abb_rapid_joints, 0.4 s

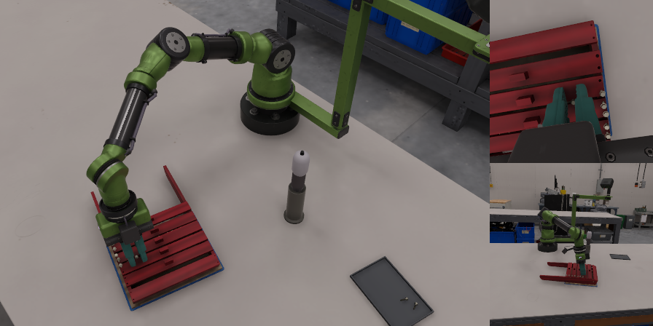R joints 10 65 54 61 -63 78 -64, 554 179 57, 5 21 -98, 97 -25 -1, 14. Camera 744 731 910, -45 -51 -73, -75 67 0
MoveAbsJ [10.1,64.8,53.7,60.6,-62.7,78.0,-63.8], vmax, fine, tool0;
g_MoveTo 13.7;

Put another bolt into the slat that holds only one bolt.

MoveAbsJ [10.0,64.7,53.7,60.5,-62.7,78.1,-63.7], vmax, fine, tool0;
g_MoveTo 0.0;
